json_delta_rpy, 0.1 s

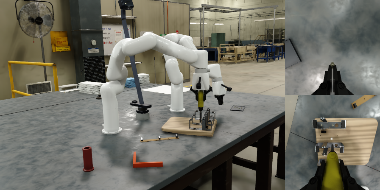R 464 57 204, 0 -1 -100, -90 -44 1, 33. L 370 457 92, 22 -3 -97, -10 -99 0, 3. Camera 1361 -1286 538, -71 68 -19, 69 72 -4

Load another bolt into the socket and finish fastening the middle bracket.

{"right": {"grip": 0.00}, "left": {"position": {"x": 4.9, "y": -12.6, "z": 2.6}, "rotation": {"roll": -0.4, "pitch": -1.5, "yaw": -7.7}, "grip": 0.00}}
